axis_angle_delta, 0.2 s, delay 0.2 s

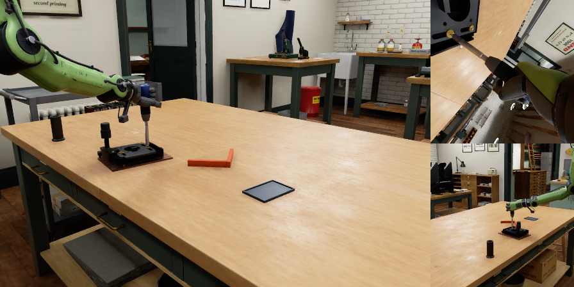R 545 -346 190, 76 -64 -14, 61 77 -18, 0, tips 36 62 104, 20 35 72, 5 33 72, -9 29 68. Base. Camera -475 -916 389, 89 34 -29, 36 -93 -1

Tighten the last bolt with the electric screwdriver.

position: -0.1 0.0 -0.2; rotation: 0.49 0.64 -0.59 0.3; thumb: -0.1 0.2 -0.1; index: 0.0 0.9 -1.6; middle: 0.0 1.0 -1.5; ring: 0.0 1.1 -1.7
base: 0.0 0.0 0.0
